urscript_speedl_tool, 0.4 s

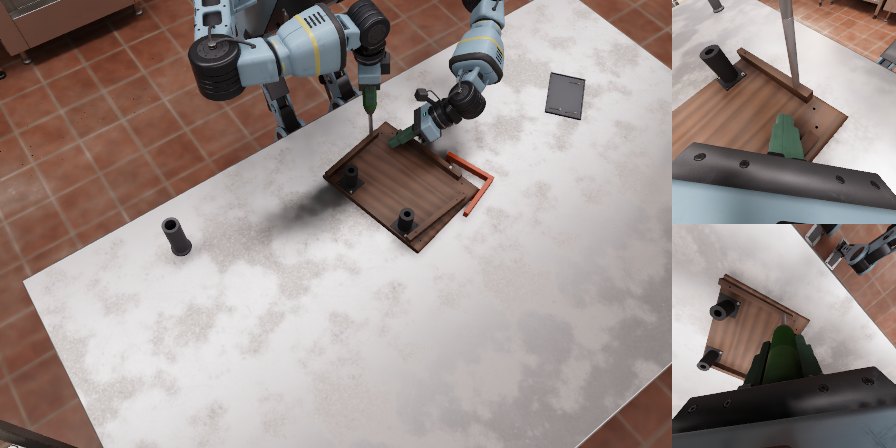R 87 1008 899, 9 100 1, 2 -1 100, 32. L 157 1169 883, -78 61 -14, 11 36 93, 0. Base. Camera 1961, 1 88 48, 100 -1 0

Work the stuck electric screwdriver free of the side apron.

speedl(in_tool([-0.004, -0.014, -0.004, -0.11, -0.01, -1.56]), a=5) # right
rq_move(255) # right
speedl(in_tool([0.000, 0.000, 0.000, 0.00, 0.00, 0.00]), a=5) # left
rq_move(254) # left
set_base([0.000, 0.000, 0.000])
